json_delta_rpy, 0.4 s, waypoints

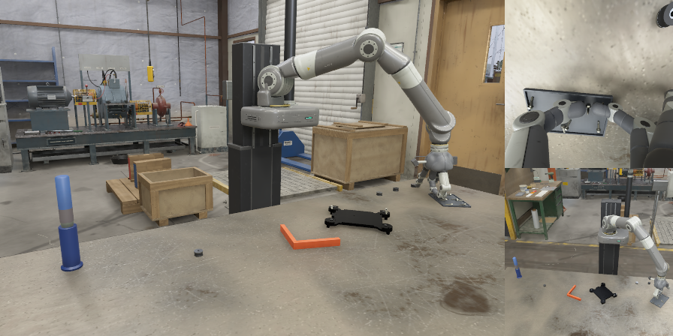R 541 437 9, 5 5 -100, -82 57 -1, 8, tips 0 -17 158, 30 125 157, 0 14 160, -30 125 157. Base. Camera 1342 -880 426, -84 50 -22, 51 86 0

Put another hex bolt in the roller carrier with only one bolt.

{"arm": {"position": {"x": 0.0, "y": 0.2, "z": -0.3}, "grip": 0.00, "thumb": {"thumb_x": 0.0, "thumb_y": 5.0, "thumb_z": 0.0}, "index": {"index_x": 0.0, "index_y": -0.1, "index_z": 0.0}, "middle": {"middle_x": 0.0, "middle_y": -5.0, "middle_z": 0.0}, "ring": {"ring_x": 0.0, "ring_y": -0.3, "ring_z": -0.3}}}
